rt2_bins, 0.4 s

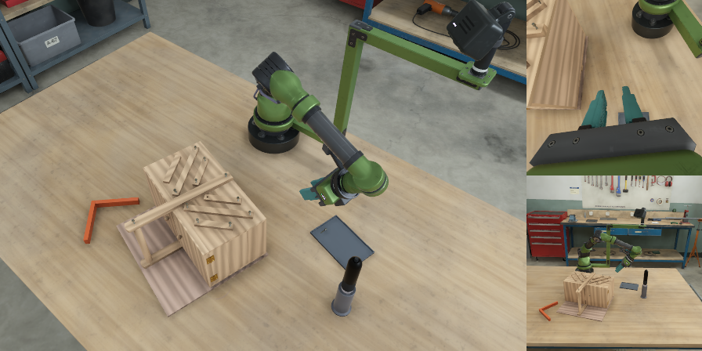R 225 292 920, -8 -65 -75, -99 13 0, 30. Camera 813 622 1745, -50 -41 -76, -63 77 0

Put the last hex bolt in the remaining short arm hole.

0 113 142 108 106 132 212 174
